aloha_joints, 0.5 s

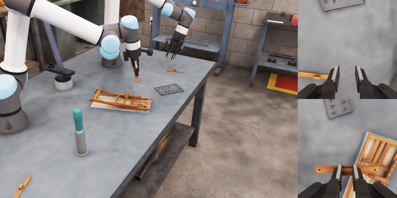R joints 36 17 101 127 79 0, 441 83 170, 0 24 -97, 60 -78 -19, 17. L joints -31 5 114 97 80 -87, 479 463 140, -23 -33 -91, -77 -51 38, 28. Camera 1077 -1069 772, -38 78 -51, 89 45 3
[-0.534, 0.083, 1.996, 1.701, 1.397, -1.525, 0.33, 0.632, 0.288, 1.769, 2.219, 1.374, 0.001, 0.19]

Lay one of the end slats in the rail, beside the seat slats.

[-0.565, 0.086, 2.225, 2.289, 1.560, -1.860, 0.33, 0.605, 0.320, 1.871, 2.220, 1.564, 0.258, 0.00]
